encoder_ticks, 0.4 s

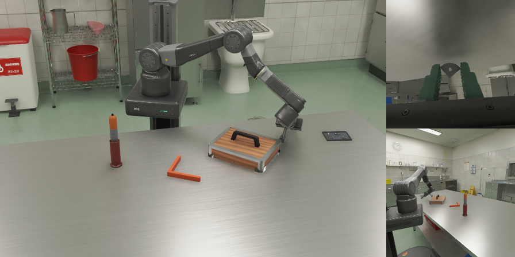R joints -70 77 45 55 75 60, 153 653 26, -76 21 -61, -25 -97 -2, 27. Torso joints 474. Base. Camera 2076 449 1005, -88 -11 -47, -14 99 1
1253,2921,2562,2671,2896,2729,27,474,0,0,2048

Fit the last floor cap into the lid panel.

1244,2905,2558,2637,2907,2634,24,474,0,0,2048
